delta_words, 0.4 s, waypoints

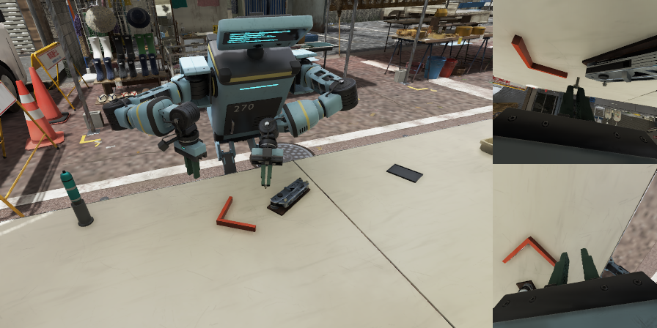R -196 520 798, -1 100 0, -75 -1 66, 24. L 51 567 796, -10 60 -80, 99 1 -11, 8. Base. Camera 1413, -2 52 85, 100 3 0

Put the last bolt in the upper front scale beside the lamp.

R right 0 tipright 1 L right 3 near 3 tipaway 0 close 8 B500500500
